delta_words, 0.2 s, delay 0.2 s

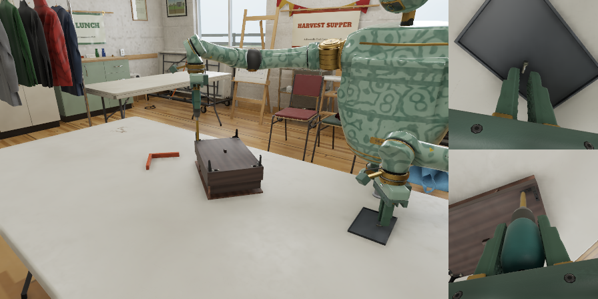R -108 258 1140, -1 100 0, -12 0 99, 34. L 437 488 702, 0 100 0, 11 0 99, 11. Base. Camera 515, 0 36 93, 100 1 0

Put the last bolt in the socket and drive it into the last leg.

R left 1 down 1 away 2 tipaway 0 close 34 L right 0 B500500500
